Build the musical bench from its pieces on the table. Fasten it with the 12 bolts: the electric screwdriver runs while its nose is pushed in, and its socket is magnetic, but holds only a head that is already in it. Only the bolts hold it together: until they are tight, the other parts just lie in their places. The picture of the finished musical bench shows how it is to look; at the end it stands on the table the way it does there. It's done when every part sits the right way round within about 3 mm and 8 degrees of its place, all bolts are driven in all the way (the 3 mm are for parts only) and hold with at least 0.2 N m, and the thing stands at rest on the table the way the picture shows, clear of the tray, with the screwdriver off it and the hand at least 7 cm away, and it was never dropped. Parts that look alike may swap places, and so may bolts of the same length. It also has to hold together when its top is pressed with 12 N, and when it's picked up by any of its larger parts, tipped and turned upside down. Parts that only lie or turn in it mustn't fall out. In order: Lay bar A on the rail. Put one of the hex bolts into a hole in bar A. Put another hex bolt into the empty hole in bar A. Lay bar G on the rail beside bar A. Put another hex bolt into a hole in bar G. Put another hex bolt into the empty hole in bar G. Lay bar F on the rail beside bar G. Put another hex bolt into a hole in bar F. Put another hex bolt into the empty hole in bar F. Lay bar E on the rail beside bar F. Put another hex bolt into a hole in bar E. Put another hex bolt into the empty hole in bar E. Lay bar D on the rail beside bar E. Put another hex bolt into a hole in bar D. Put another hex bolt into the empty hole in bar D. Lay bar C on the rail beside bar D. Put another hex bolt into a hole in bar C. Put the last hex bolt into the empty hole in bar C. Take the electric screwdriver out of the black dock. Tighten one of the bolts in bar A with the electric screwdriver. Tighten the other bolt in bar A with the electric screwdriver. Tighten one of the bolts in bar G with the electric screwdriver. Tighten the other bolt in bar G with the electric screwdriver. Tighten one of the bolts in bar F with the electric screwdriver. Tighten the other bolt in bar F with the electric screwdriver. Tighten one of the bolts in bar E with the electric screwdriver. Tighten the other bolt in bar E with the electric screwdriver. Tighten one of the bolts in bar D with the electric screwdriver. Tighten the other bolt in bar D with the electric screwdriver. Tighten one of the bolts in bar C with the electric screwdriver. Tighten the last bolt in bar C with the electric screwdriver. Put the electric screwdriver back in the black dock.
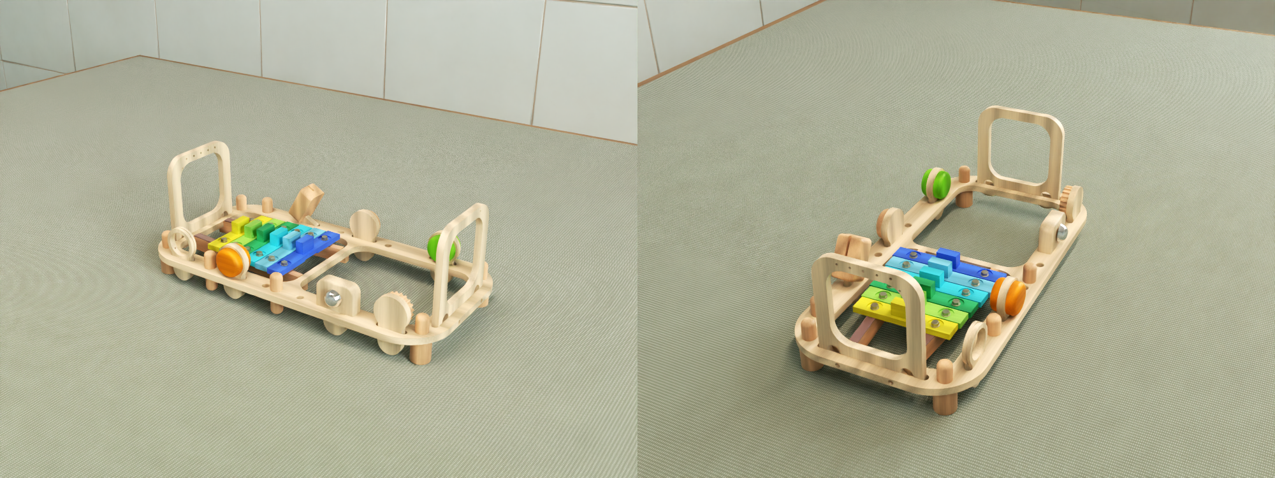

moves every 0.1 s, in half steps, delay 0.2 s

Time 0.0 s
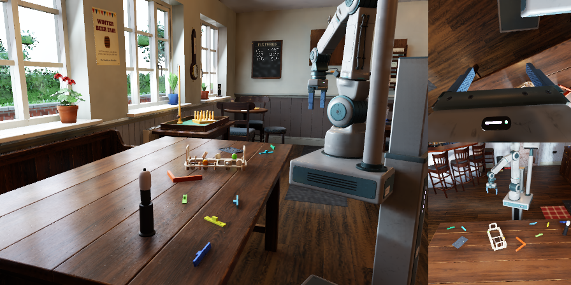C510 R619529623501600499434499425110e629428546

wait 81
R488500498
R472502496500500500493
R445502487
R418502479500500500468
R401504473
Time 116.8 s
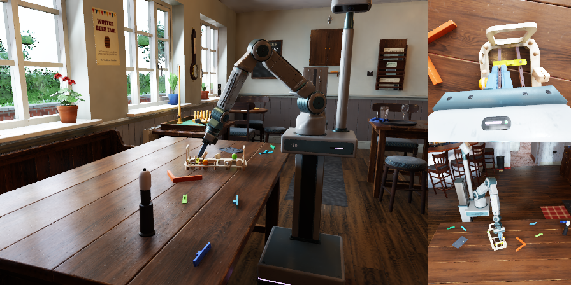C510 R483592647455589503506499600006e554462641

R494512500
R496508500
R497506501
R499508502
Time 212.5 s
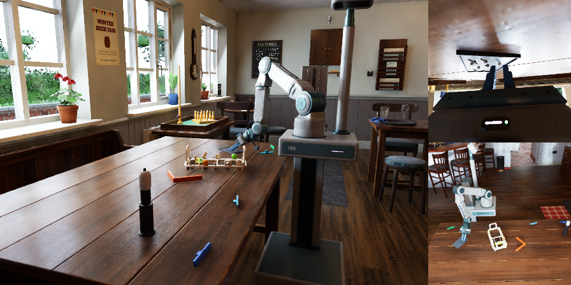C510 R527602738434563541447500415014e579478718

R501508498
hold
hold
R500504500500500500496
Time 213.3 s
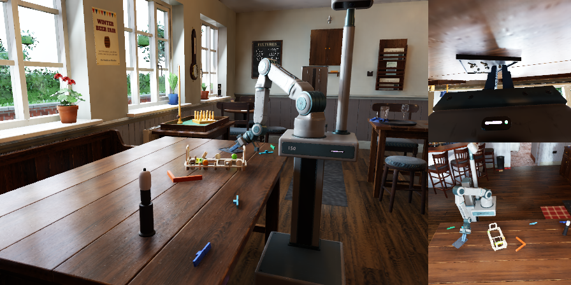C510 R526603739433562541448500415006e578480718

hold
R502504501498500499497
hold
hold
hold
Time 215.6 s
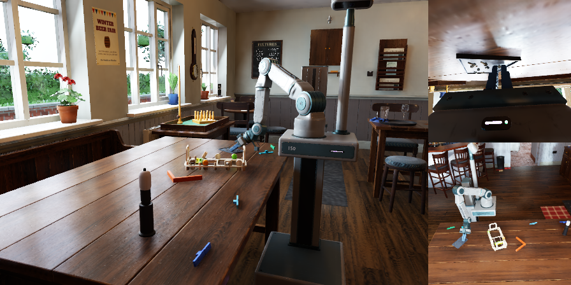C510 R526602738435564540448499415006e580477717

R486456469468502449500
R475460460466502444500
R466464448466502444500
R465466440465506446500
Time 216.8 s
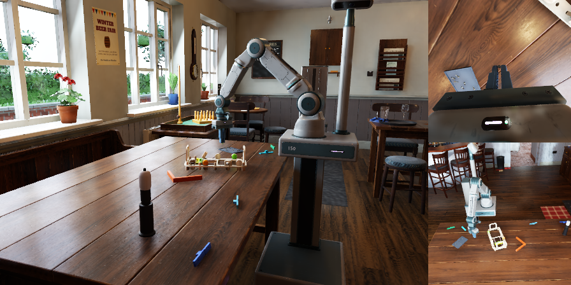C510 R512586705500600499411500454006e557457676

R477496438500564500500
R478496440497564501500
R479496443495564502500e493498463
R480496447490564503500
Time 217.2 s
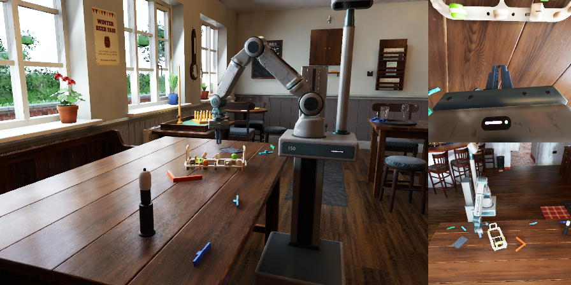C510 R506585690500600498400500506006e552456659

R478496446485562505500
R476496446482560508500
R478496446480560512500
R478496451482560514500
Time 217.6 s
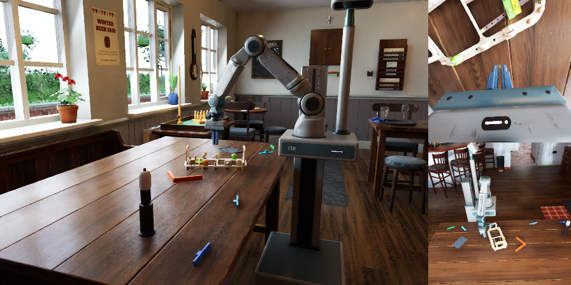C510 R502584679493599490414499550006e552455655

R479498449483560517500
R477498444484558520500
R476502439486556520500
R476506441490554520500e517492539
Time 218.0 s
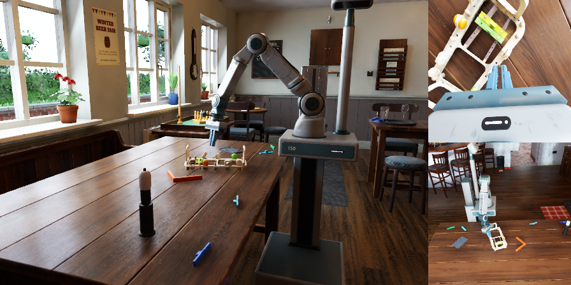C510 R497583669478596484440499580006e554453655

R478510446494550517500
R482512452496542511500e511522599
R484512453497536507500e501534592
R481512454499534508500e486538559
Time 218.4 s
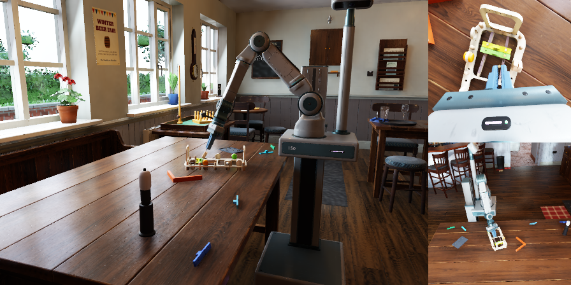C510 R492585657461591490474499597006e557452663

R478518457499532508500
R481524467498528506500
R486524482499520502500
R493520491500510500500
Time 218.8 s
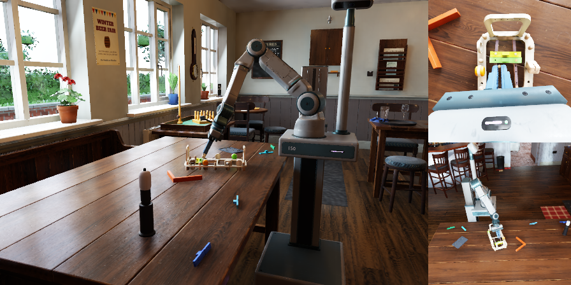C510 R488589647455589500501500600006e553462677

R499512497500504500500
R500502500
hold
hold
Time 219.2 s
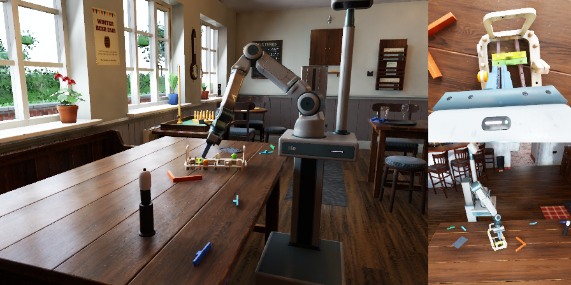C510 R487592646455589503506500600006e550465677

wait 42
R500502500
R496506499
R492508499
R491512496500498500500
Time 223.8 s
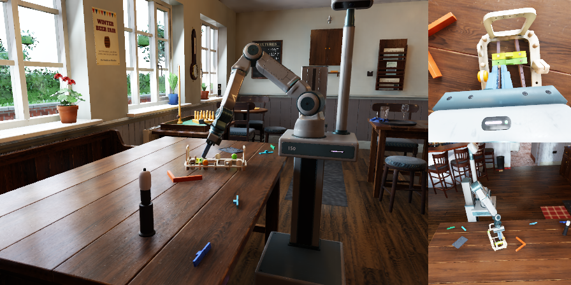C510 R487592646455589503506500600006e550465677

R491512496
R494510498
R498508499
R500506500
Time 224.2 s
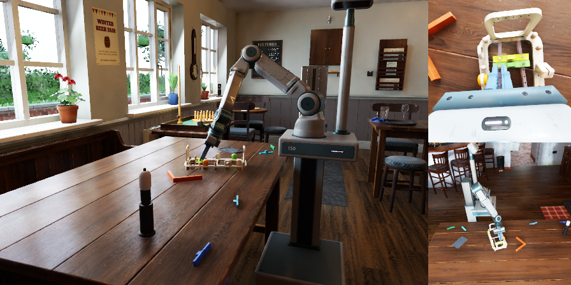C510 R485595645455589502505500600006e548467677

R500504500
R498504499
R498504499
R500504500
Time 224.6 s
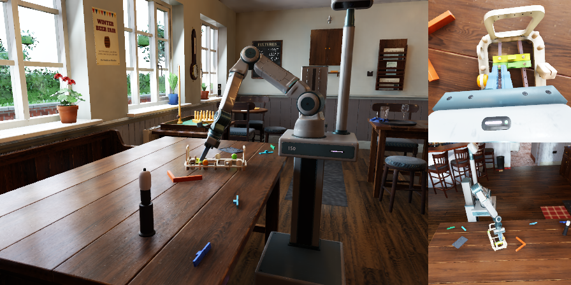C510 R485596645455589502505500600006e547469677

R502504501
hold
hold
R499502502
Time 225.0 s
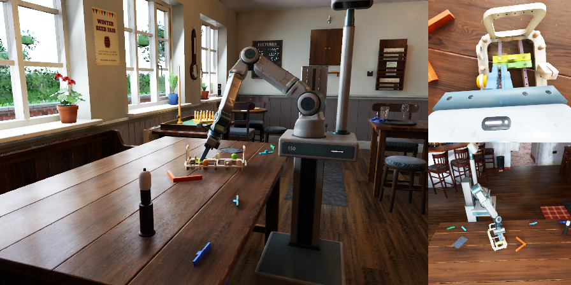C510 R485597645455589502505500600006e547469678

R499502504
R497500501
R500500496
R501500492
R502502494
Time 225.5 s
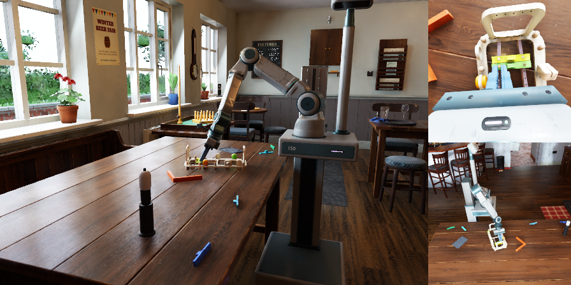C510 R485597646455589502505500600006e547470678

R504500500
R503500503
R499502504
hold
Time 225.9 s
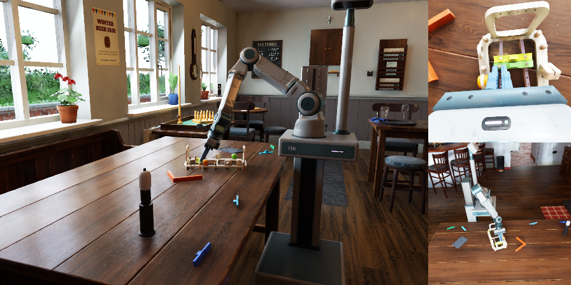C510 R485597645455589502505500600006e547470678

hold
R499504502
hold
hold
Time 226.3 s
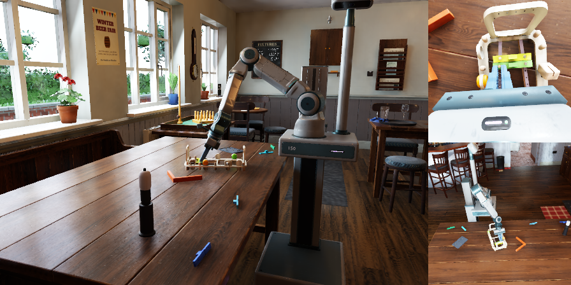C510 R485597645455589502505500600006e546470678

hold
hold
hold
hold
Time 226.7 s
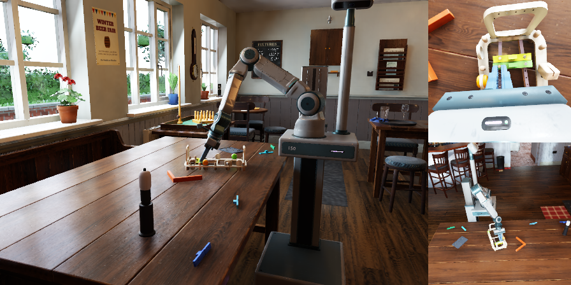C510 R485597645455589502505500600006e546470678

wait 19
R500502500
R500500500
R500498500
R500496500
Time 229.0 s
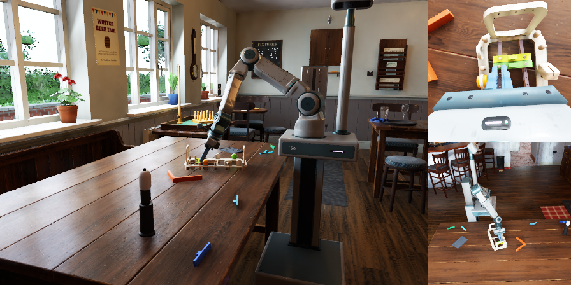C510 R485597645455589502505500600006e546470678

hold
R500500500
R502502501
R502502501
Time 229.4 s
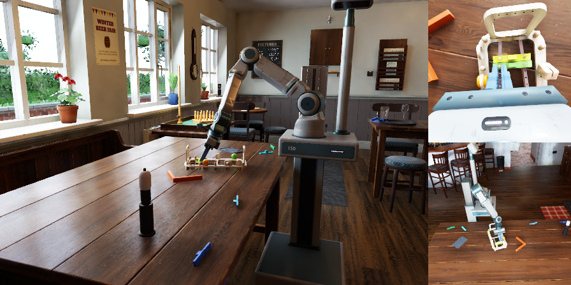C510 R485597645455589502505500600006e547469678

hold
R499502497
R497502497
R496500499
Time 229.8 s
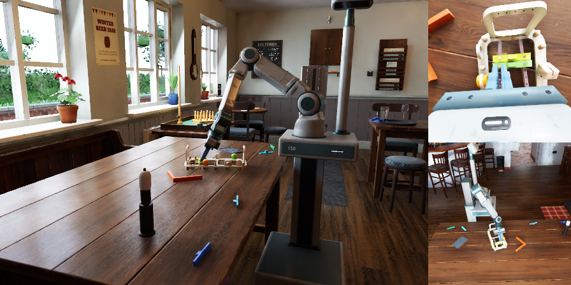C510 R485597645455589502505500600006e546470678

R497500503
R500500504
R503500503
R504500500
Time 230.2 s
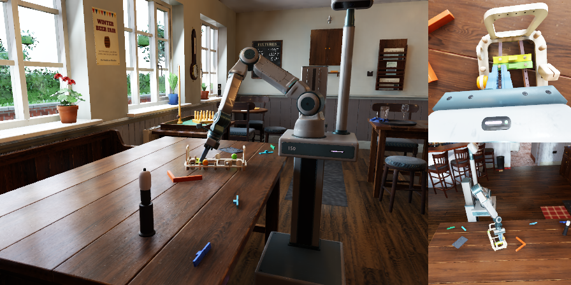C510 R485597645455589502505500600006e546470678

R503502497
R499502497
R498504499
hold
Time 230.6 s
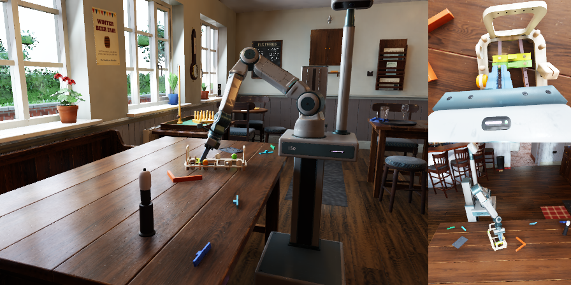C510 R485597645455589502505500600006e546470678

hold
hold
hold
hold
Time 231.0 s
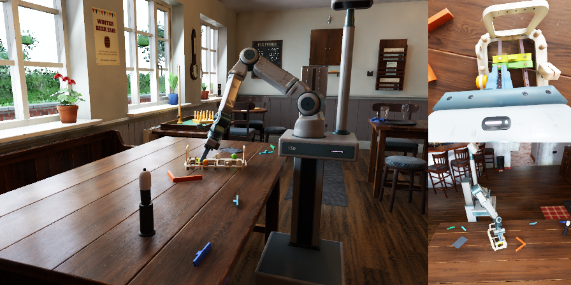C510 R485598645455589502505500600006e546470678

hold
hold
hold
hold
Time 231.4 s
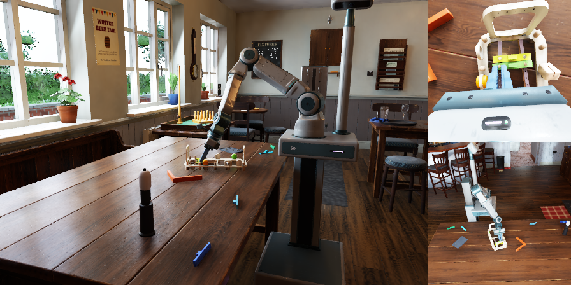C510 R485598645455589502505500600006e546470678

hold
hold
hold
hold
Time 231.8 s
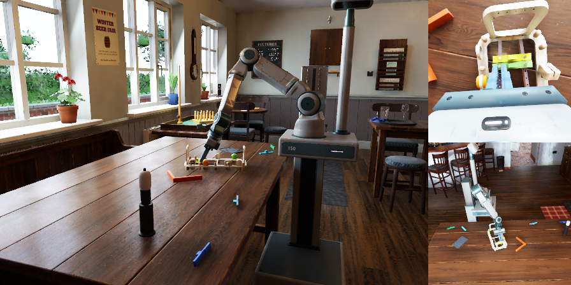C510 R485598645455589502505500600006e546470678

hold
hold
hold
hold
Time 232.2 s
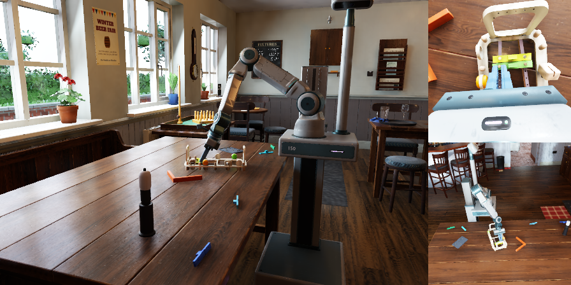C510 R485598645455589502505500600006e546470678

hold
hold
hold
hold
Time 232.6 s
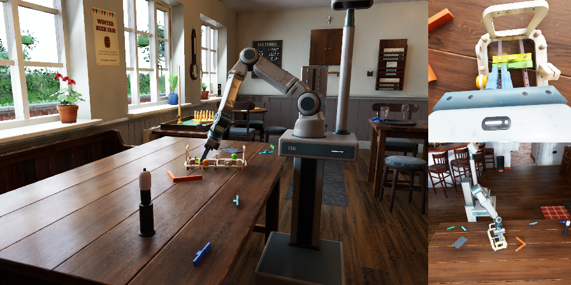C510 R485598645455589502505500600006e546470678

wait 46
R499502502
hold
R500500500500500500505
hold
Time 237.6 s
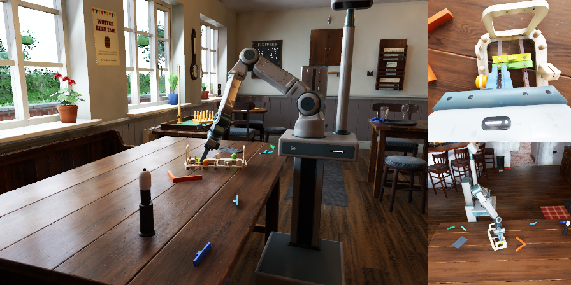C510 R485598645455589502505500600006e546470678

hold
hold
R502496501
R504482501500498500500
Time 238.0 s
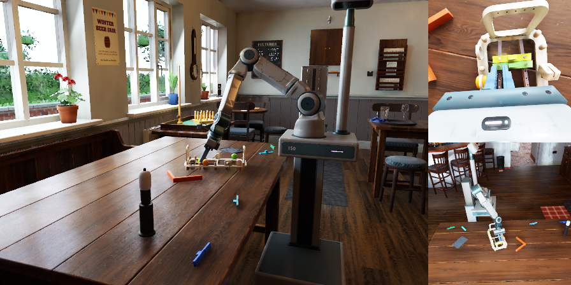C510 R485598645455589502505500600011e546470678

R510468506500494500504
R533458526500482500500
R554458549501470498508
R567468566501462496500
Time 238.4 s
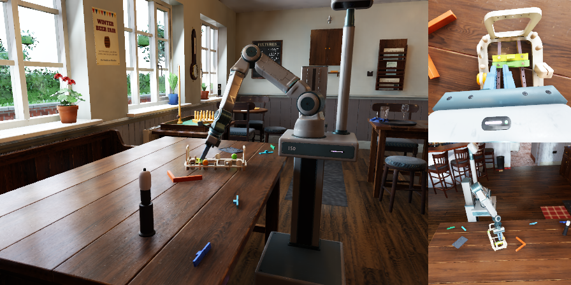C510 R488592647455589500499500600015e551464678

R571478572500456494514
R572484575502450490500
R573486577505444487518
R572486579508442486500
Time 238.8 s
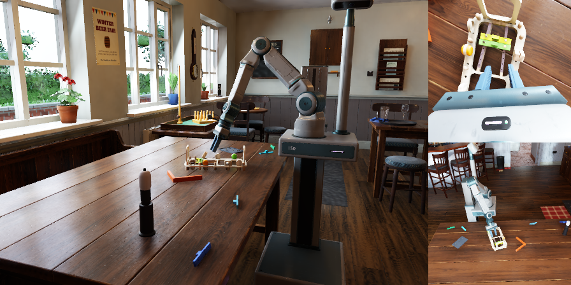C510 R501587660459591489473500596035e563456683

R572488581510440485516
R572494579513440484500
R568498573515440484514
R563500571517440485500
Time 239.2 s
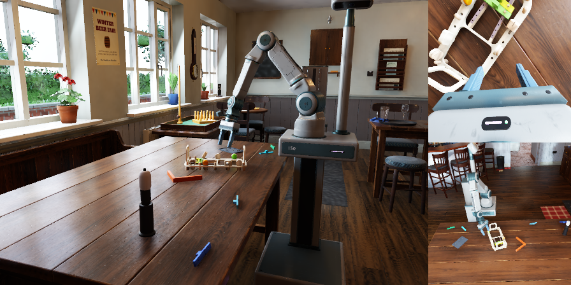C510 R516584677475595480435499576069e570449679

R561500571520438488511
R560500568521438491500
R561498564520438493507
R561498564517438494500
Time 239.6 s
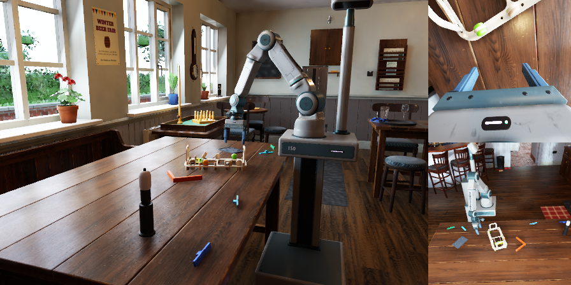C510 R532584694494599487406499534094e572447679

R556500560514444497500
R534500539509468499500e506498502
R511500515504490500500e485500479
Re469502464
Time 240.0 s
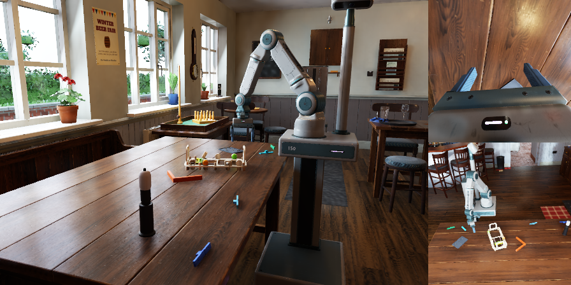C510 R543584706499600495400499498101e575446680

Re466504461
R500500500500500500500e466504461
Re466508461
Re466510461
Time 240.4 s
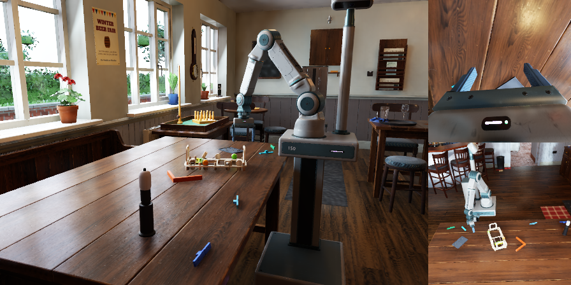C510 R543584706499600496400499497101e570446675

Re464512460
Re463514458
Re460518454
R510500513502488501504e472516472
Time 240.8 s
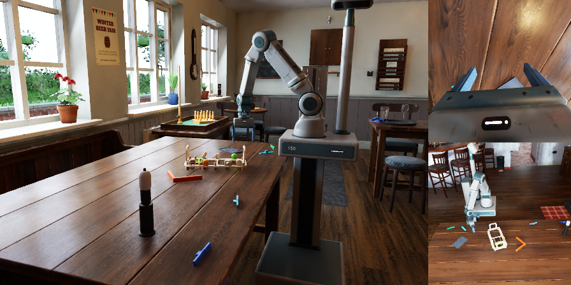C510 R543584706499600496400499497101e561449664

R534500539504464500500
R555500562504444500497
R565500570504438501500
R565500570502436501500
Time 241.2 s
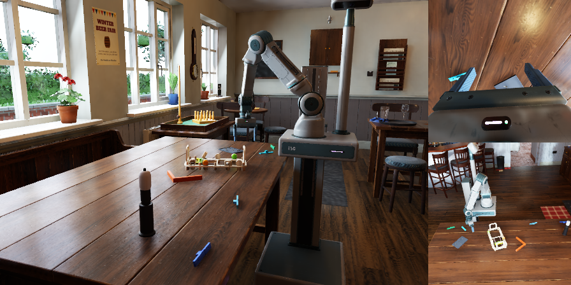C510 R547584711500600498402500480105e558451662

R567502571500436500500
R566504575500436500500
R566504575500436500500
R567502577500436500500
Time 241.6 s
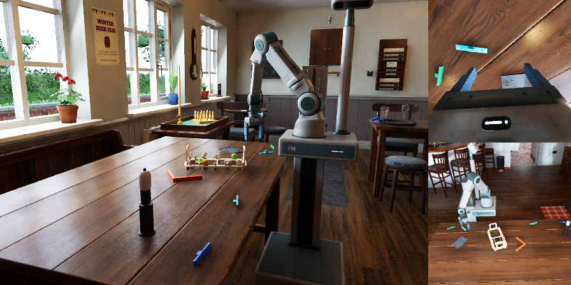C510 R563584728500600498426499433102e570450681

R572502579500438500500
R576504581500440500500
R576508581502444501500
R573510577502450501500
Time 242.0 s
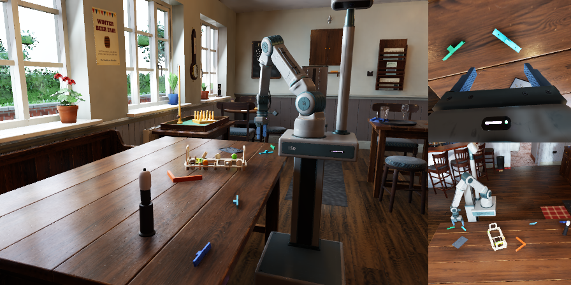C510 R578585745501600498464499407102e581452696

R570512574500456500500e542528553
R560518566501464498500
R544524553503474499500
R529526537502482501500
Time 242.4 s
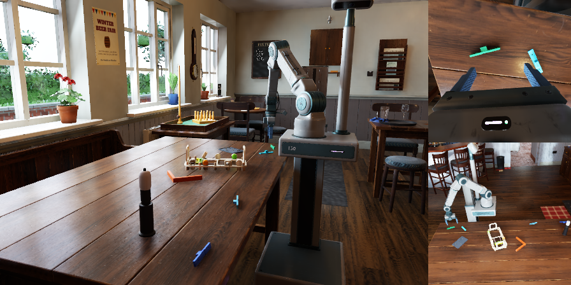C510 R592587759501600499493499400102e589456705

R514520518500488500500e505520521
R503512508500494500500
hold
hold
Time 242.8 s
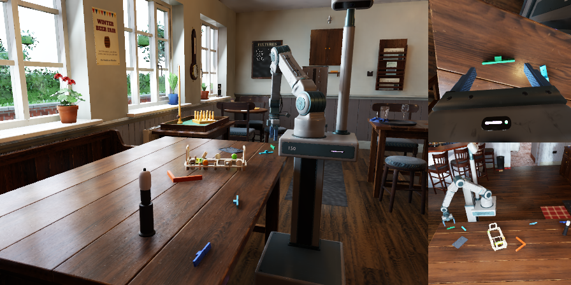C510 R597592766501600499506499400102e593462713

hold
hold
hold
hold
hold
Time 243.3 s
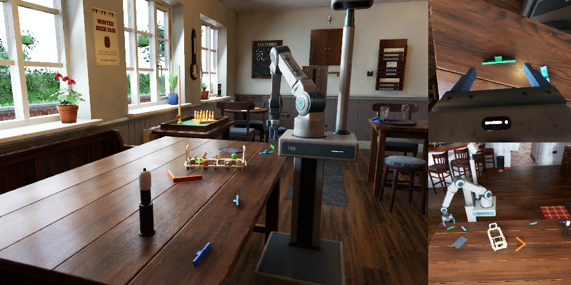C510 R597592766501600499506499400102e593462713

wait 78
R500502500
R499510502
R499520504
R499532504
R497540501
R499538502e485528516
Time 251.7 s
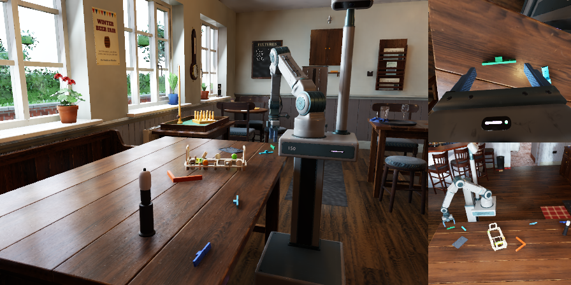C510 R597595766501600499506499400102e593465715

R504530501
R501518503e486516508
R499512502
R498510499
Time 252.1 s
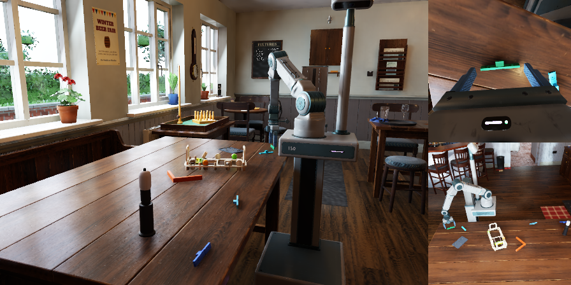C510 R597602767501600499506499400102e591470717

R501512498
R503510499
R501510498
R501508498
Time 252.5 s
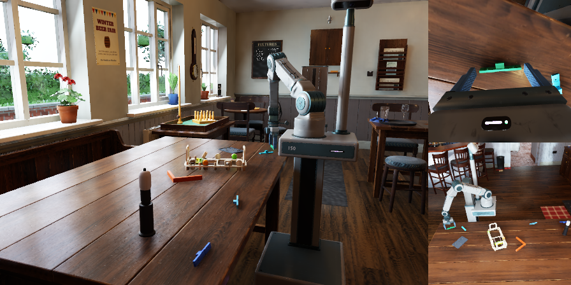C510 R597605767501600499506499400102e590472719

hold
R498502499
R498500499500500500496
hold
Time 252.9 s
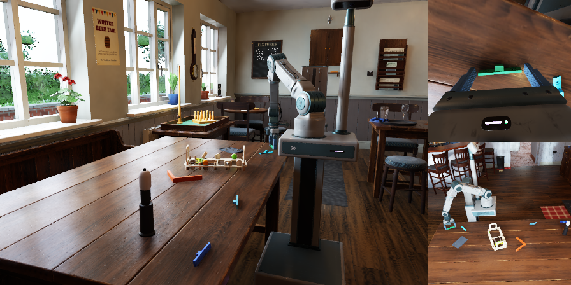C510 R597606766501600499506499400102e590472719

hold
R500500500500500500496
hold
R500500500500500500496
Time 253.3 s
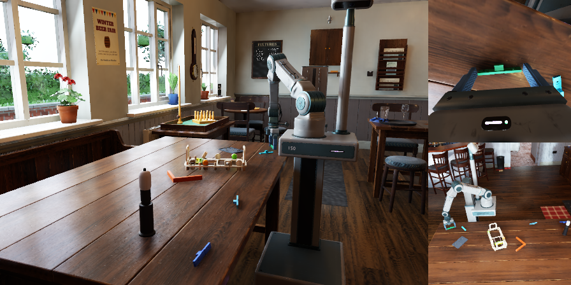C510 R597606766501600499506499400094e590472719

hold
R500500500500500500496
hold
hold
